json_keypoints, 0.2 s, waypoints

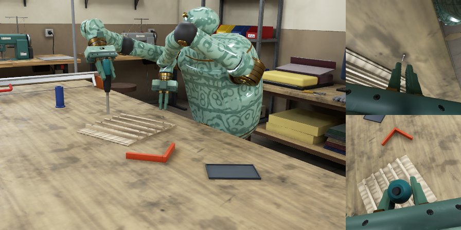R 675 18 221, 0 60 -80, 100 0 0, 29. L 378 -50 48, 25 24 -94, -71 71 0, 11. Base. Camera 1255 1238 439, -57 -78 -26, -81 58 2
{"right": {"points": [675.5, -54.0, 317.5, 650.6, 17.8, 221.4, 700.1, 17.8, 221.3]}, "left": {"points": [348.3, -79.2, 160.1, 367.5, -38.9, 47.7, 389.2, -60.7, 47.8]}, "base": [0.0, 0.0, 0.000]}

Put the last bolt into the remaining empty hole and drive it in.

{"right": {"points": [675.5, -54.0, 318.1, 664.8, 17.8, 221.9, 686.0, 17.8, 221.9]}, "left": {"points": [346.8, -81.5, 159.7, 365.8, -40.7, 47.4, 387.4, -62.6, 47.3]}}
